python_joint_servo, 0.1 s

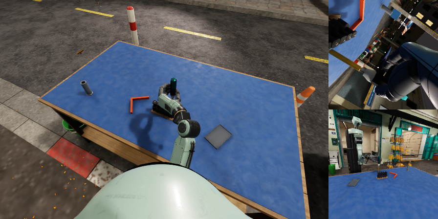R joints 24 -1 130 48 -58 -124, 625 -99 242, 92 -37 -11, 36 93 -4, 24, tips 17 31 149, 28 74 150, 6 74 150, -17 74 146. Torso joints 561. Base. Camera 105 -7 773, 61 -6 -79, -10 -100 0
arm.servo_j([0.418, -0.024, 2.271, 0.841, -1.012, -2.161])
arm.gripper.move(0.024)
arm.move_thumb(0.017, 0.031, 0.149)
arm.move_index(0.028, 0.074, 0.150)
arm.move_middle(0.006, 0.074, 0.150)
arm.move_ring(-0.017, 0.074, 0.146)
torso.move(0.561)
base.move(0.000, 0.000, 0.000)

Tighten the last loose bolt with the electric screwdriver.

arm.servo_j([0.418, -0.017, 2.279, 0.833, -1.022, -2.148])
arm.gripper.move(0.009)
arm.move_thumb(0.017, 0.057, 0.141)
arm.move_index(0.026, 0.060, 0.145)
arm.move_middle(0.005, 0.067, 0.147)
arm.move_ring(-0.016, 0.070, 0.145)
torso.move(0.550)
